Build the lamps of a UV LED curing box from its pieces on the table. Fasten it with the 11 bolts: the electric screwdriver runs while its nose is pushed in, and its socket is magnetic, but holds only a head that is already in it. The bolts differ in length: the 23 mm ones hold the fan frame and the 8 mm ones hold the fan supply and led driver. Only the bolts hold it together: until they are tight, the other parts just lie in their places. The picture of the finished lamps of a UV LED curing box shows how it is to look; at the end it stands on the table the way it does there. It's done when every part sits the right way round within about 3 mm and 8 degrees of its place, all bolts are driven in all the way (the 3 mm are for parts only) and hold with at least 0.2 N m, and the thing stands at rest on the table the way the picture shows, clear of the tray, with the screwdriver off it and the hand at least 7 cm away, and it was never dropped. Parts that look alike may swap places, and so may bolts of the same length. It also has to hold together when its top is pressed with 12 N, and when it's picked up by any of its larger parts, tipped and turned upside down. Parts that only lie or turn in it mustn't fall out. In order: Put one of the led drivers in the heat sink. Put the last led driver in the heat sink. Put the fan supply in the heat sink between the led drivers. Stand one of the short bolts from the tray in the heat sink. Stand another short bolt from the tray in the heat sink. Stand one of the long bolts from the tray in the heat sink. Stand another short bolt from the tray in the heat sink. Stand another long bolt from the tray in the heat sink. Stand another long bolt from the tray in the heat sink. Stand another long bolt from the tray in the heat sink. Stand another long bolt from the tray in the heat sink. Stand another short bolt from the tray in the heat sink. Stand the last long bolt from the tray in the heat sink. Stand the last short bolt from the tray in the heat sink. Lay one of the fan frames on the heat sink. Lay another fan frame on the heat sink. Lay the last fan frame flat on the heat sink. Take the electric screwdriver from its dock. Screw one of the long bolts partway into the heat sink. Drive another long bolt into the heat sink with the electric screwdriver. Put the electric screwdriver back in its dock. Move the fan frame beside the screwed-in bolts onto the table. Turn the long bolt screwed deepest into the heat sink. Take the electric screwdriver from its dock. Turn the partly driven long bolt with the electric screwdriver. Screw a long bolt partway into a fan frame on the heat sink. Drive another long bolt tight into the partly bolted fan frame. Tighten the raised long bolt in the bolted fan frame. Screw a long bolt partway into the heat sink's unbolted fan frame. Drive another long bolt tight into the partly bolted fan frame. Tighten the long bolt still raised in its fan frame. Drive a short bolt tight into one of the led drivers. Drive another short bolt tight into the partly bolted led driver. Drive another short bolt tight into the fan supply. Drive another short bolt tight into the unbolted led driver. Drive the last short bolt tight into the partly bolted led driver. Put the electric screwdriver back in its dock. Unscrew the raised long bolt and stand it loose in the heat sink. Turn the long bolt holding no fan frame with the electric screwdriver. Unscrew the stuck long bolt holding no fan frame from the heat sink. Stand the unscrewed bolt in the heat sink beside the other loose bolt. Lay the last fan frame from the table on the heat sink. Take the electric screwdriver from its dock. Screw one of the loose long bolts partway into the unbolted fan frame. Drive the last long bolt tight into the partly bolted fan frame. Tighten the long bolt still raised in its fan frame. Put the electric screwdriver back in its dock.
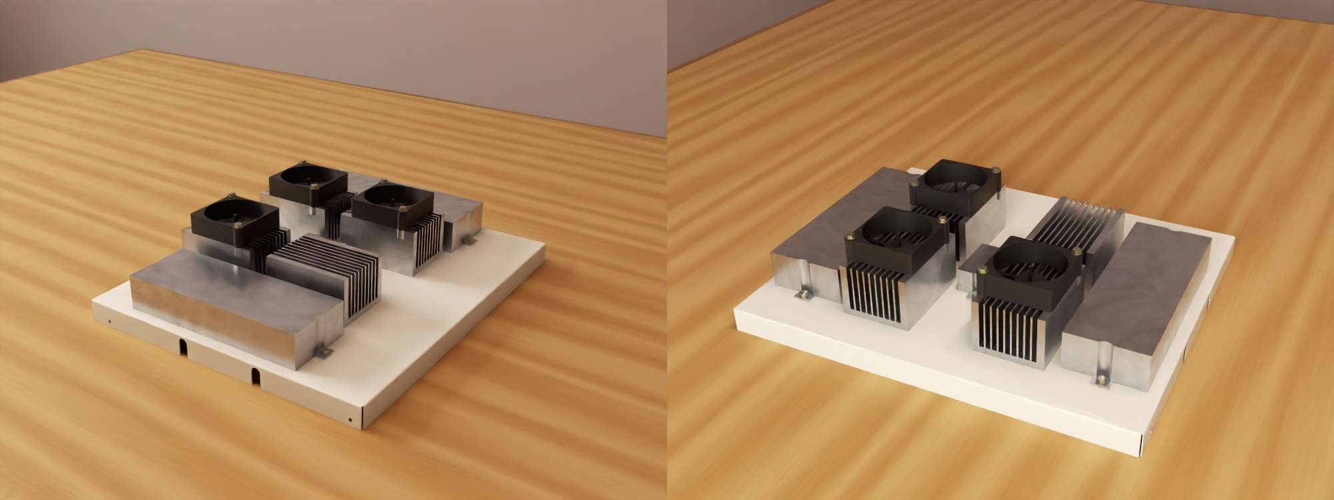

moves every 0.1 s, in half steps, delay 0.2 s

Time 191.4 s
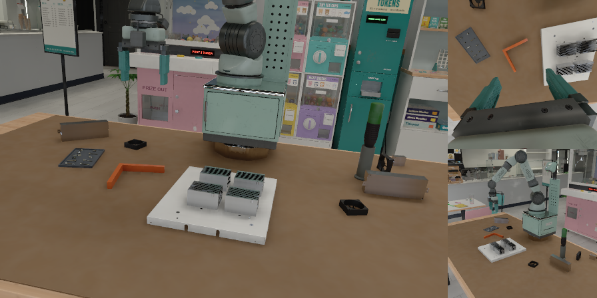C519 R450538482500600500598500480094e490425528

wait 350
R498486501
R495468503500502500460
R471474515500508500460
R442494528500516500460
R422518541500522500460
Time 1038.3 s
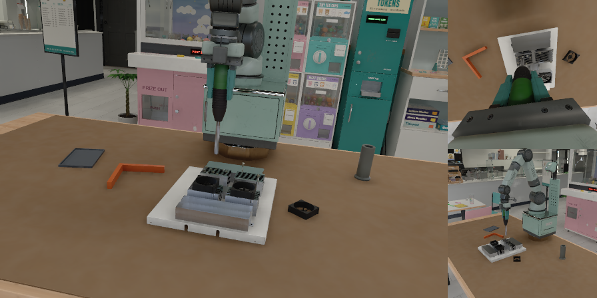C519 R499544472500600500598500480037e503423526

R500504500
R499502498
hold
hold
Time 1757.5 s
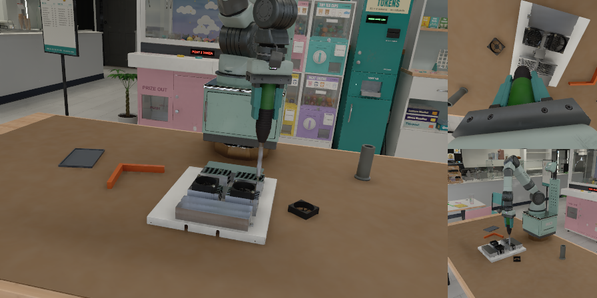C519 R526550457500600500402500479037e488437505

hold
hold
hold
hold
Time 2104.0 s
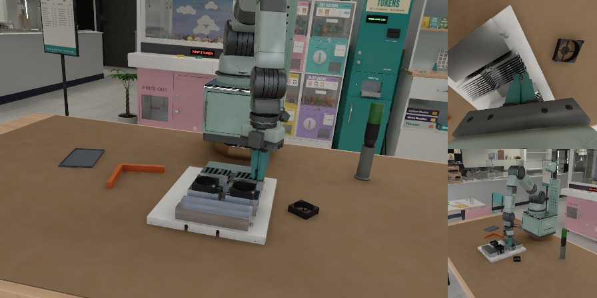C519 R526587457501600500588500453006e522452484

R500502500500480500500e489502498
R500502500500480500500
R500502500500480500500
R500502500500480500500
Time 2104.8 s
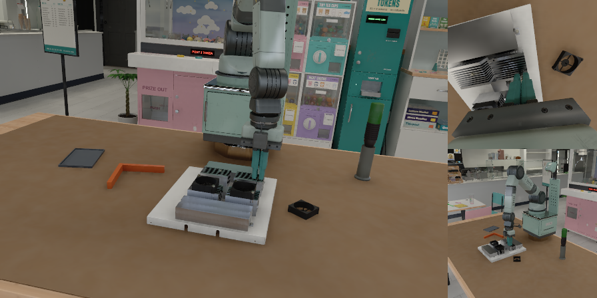C519 R526587457500600500598500480006e519452484

R499502498498480501500
R499502498498480501500
R499502498500480500500
R499502498500480500500
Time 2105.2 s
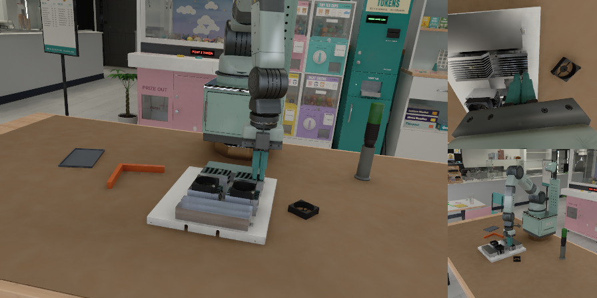C519 R526587457500600500600500495006e518452484

R499502498500480500500
R500502500498480501500
R500502500498480501500
R500502500500480500500
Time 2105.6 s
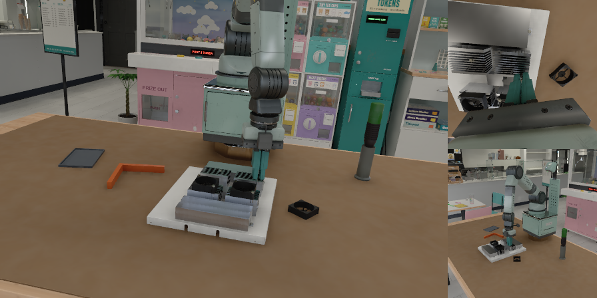C519 R526587457500600501600500509006e517452483

R500502500500480500500
R500502500500480500500
R500502500500480500500
R500502500500480500500
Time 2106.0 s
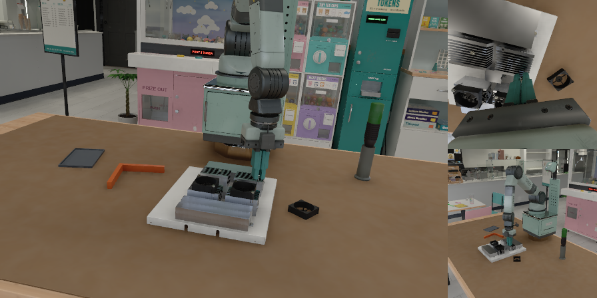C519 R526587457500600500597500523006e516452483

R499502498500480500500
R499502498500480500500
R499502498500480500500
R500502500500480500500
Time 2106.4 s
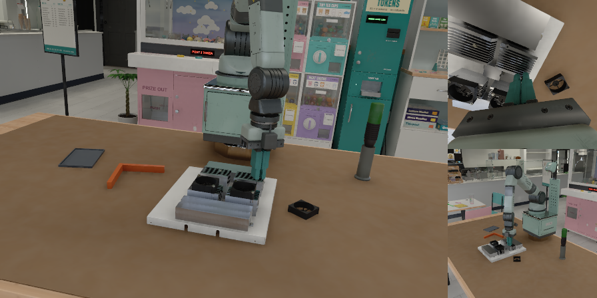C519 R526587457500600501593500537006e515452483

R500502500500480500500
R500502500500480500500
R500502500500480500500
R500502500500480500500
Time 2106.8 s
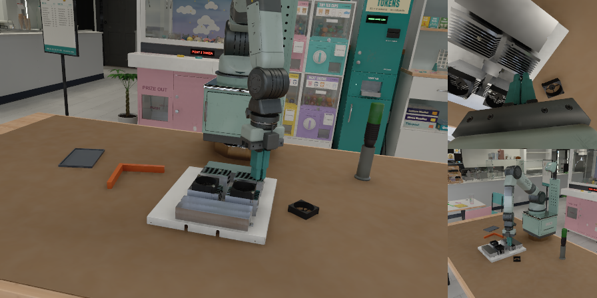C519 R526587457500600501586500550006e513453483

R500502500500480500500
R500502500500480500500
R500500500500480500500
R500500500500480500500
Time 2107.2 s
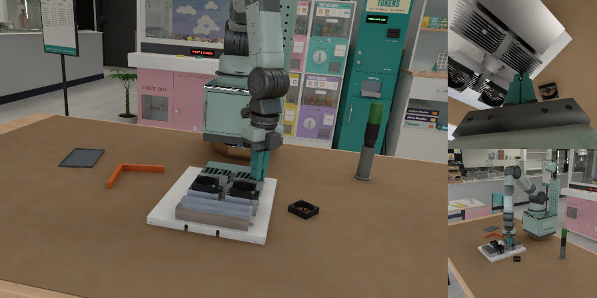C519 R526587457500600501578500562006e512453483

R500500500500480500500
R500500500499480498500
R500500500499484498500
hold
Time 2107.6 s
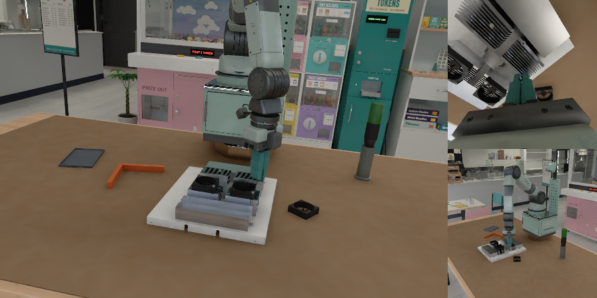C519 R526587457500600501568500573006e511453483

hold
hold
hold
hold
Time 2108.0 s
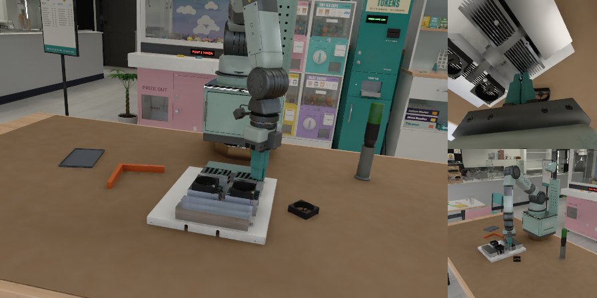C519 R526587457500600500564500577006e510453483

R500500500500498500500
R500500500500492500500
R499500498500486500500
R500500500500482500500
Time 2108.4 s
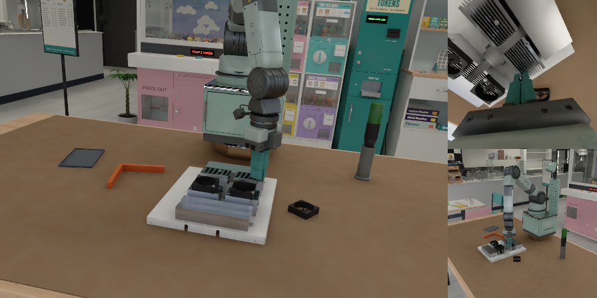C519 R526587457500600500563500578006e510453483

R500500500500480500500
R500500500500480500500
R500500500500480500500
R500500500500480500500
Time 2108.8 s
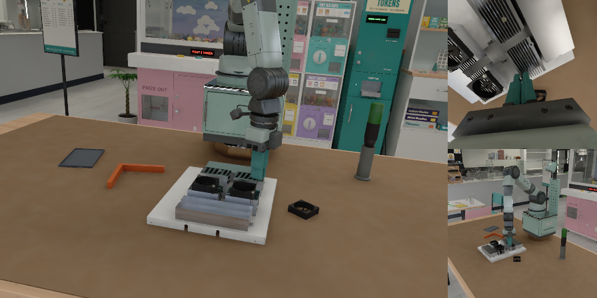C519 R526587457500600500551500586006e509453483

R500500500500480500514
R499500498500486500504
hold
R500500500500510500500
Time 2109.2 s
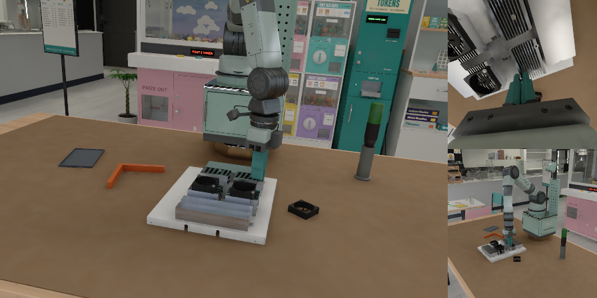C519 R526587456500600500540500592010e507454483

R501500502500526500500
R500500500500544500500
R500500500500560500500
R502500499500580500500
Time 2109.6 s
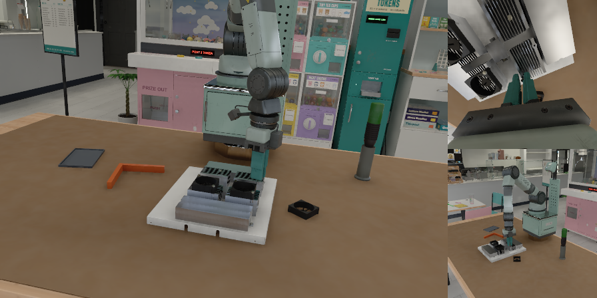C519 R526588457500600500554500584010e509453483

R500500500500596500500
R500500500500602500500
R500500500500602500500
R500500500500604500500
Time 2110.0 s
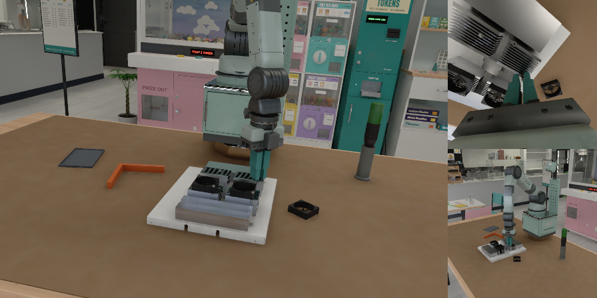C519 R526588456500600500594500535010e515452483

R498500501500606500500
R498500501500606500500
R500500500500604500500
R500500500500604500500
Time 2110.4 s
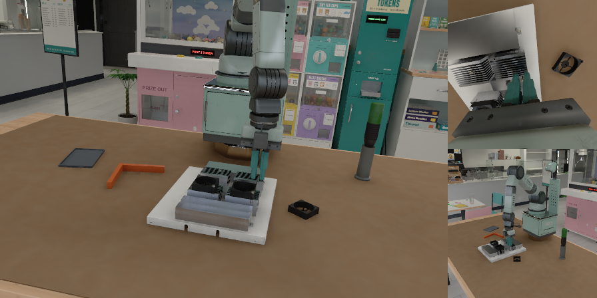C519 R526588457500600500592500462010e521452484

R500500500500602500500
R500500500500590500500
R500500500500576500500e514502503
R500500500500560500500
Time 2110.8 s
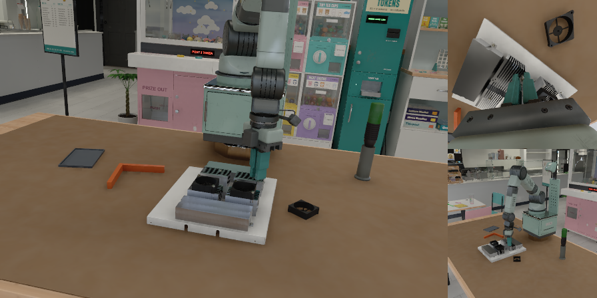C519 R526588457500600500545500411010e527452485

R500502500500544500500
R500502500500526500500
hold
R500500500
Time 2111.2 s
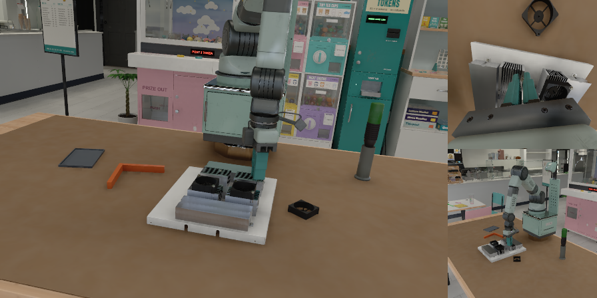C519 R526588457500600500512500401010e529452485

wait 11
R500500500500500500490
hold
hold
hold
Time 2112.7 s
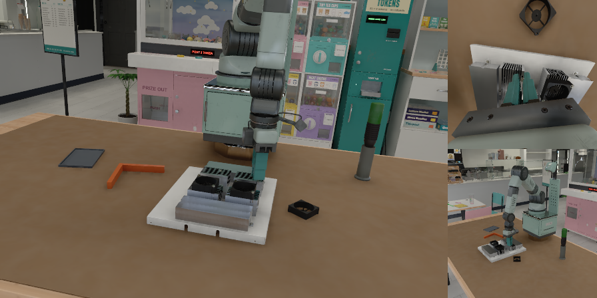C519 R526588457500600500512500401010e529452485

hold
R500498500500496500500
R500498500500494500500
R502498499500492500500
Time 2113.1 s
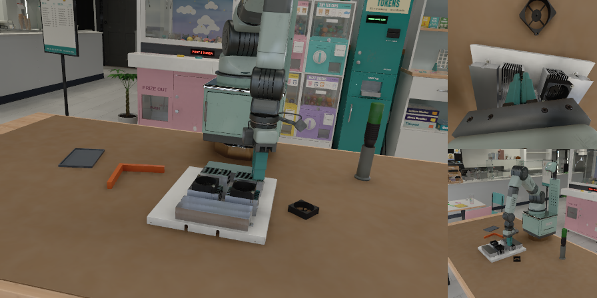C519 R526588457500600500512500401006e529452485

R502500499500492500500
R502498499500492500500
R502498499500494500500
R502498499500494500500
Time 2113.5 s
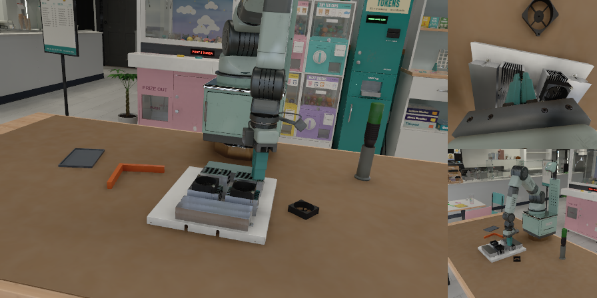C519 R526588457500600500517500402006e529452485

R502498499499492498500
R502498499499492498500
R502498499499492498500
R501498502500492500500
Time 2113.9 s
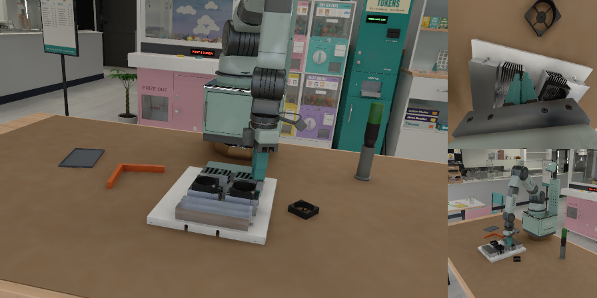C519 R526588456500600500522500403006e528452485

R501498502500494500500
R501498502500494500500
R500498500502492499500
R502498499502492499500
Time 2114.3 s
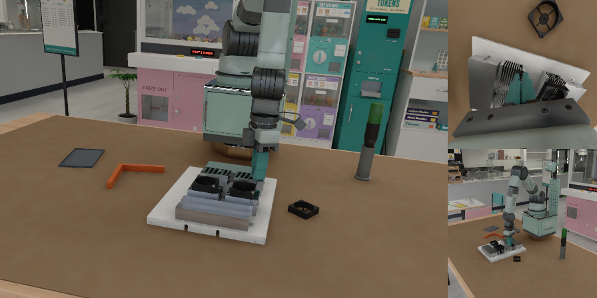C519 R526588457500600500527500404006e528452485

R502498499500492500500
R502498499500492500500
R500498500499492498500
R500498500499494498500
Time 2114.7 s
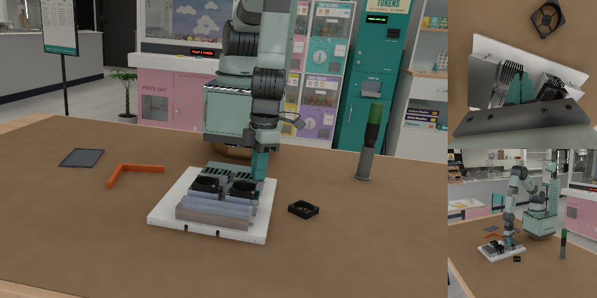C519 R526588456500600500533500405006e528452484

R500498500500494500500
R502498499500492500500
R500498500500492500500
R500498500500494500500
